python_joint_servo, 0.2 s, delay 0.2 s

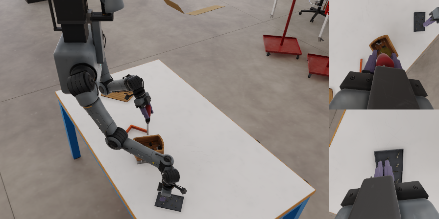R joints 22 9 21 56 48 -90 119, 425 -473 812, -18 8 -98, 18 98 5, 8. L joints 6 -4 -45 120 -21 -104 35, 357 -85 1081, 36 -22 -91, -50 -86 1, 40. Torso joints 569. Base. Camera 341 -1472 2277, 6 76 -64, 100 -6 3
right.servo_j([0.376, 0.155, 0.370, 0.969, 0.845, -1.576, 2.075])
right.gripper.move(0.008)
left.servo_j([0.097, -0.078, -0.790, 2.102, -0.375, -1.821, 0.614])
left.gripper.move(0.040)
torso.move(0.569)
base.move(0.000, 0.000, 0.000)

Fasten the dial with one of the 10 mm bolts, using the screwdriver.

right.servo_j([0.431, 0.129, 0.448, 0.901, 1.032, -1.560, 2.280])
right.gripper.move(0.009)
left.servo_j([0.097, -0.079, -0.790, 2.103, -0.375, -1.823, 0.613])
left.gripper.move(0.000)
